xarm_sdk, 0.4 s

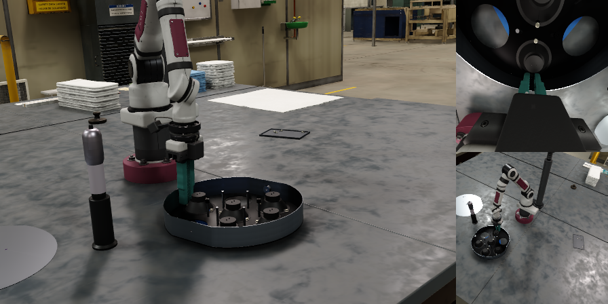R 271 -97 27, -5 -1 -100, 21 -98 0, 9. Camera 1169 -741 435, -73 63 -27, 66 75 -5
arm.set_servo_cartesian([271.1, -97.3, 27.2, -180.0, 3.1, 12.1])
arm.set_gripper_position(101)

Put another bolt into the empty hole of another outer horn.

arm.set_servo_cartesian([276.0, -96.3, 54.1, -180.0, 3.1, 12.1])
arm.set_gripper_position(103)
